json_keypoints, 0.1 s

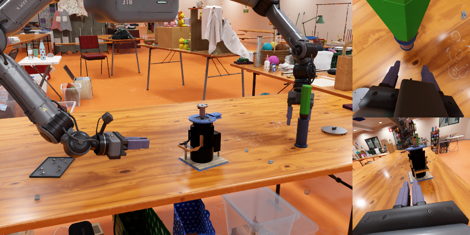R 259 -120 848, 13 98 -15, 99 -13 0, 12. L 368 505 825, 18 -29 -94, -86 -52 0, 58. Base. Camera 1160 -602 1236, -79 53 -29, 56 83 -1
{"right": {"points": [243.8, -237.8, 866.0, 243.2, -118.1, 848.0, 274.5, -122.1, 848.0]}, "left": {"points": [346.4, 539.9, 938.1, 334.6, 484.5, 825.3, 401.2, 524.6, 825.5]}, "base": [0.0, 0.0, 0.000]}

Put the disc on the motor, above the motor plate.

{"right": {"points": [243.7, -237.8, 863.6, 242.9, -118.1, 845.9, 274.3, -122.0, 845.9]}, "left": {"points": [347.2, 540.8, 936.0, 335.1, 485.3, 823.4, 401.7, 525.3, 823.3]}, "base": [0.1, -0.2, 0.000]}
